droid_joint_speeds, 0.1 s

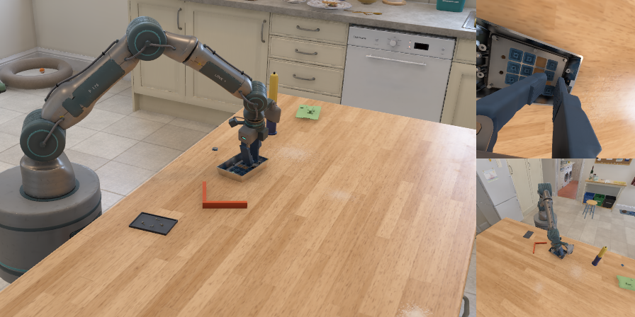R joints -39 42 84 20 50 35, 498 458 38, -10 26 -96, 17 95 24, 17. Torso joints 30. Base. Camera 1196 -1203 914, -37 82 -44, 90 43 3

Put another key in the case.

[-0.01, 0.06, -0.01, -0.01, -0.03, 0.01, 0.82, 0.000, 0.000, 0.000, 0.00]
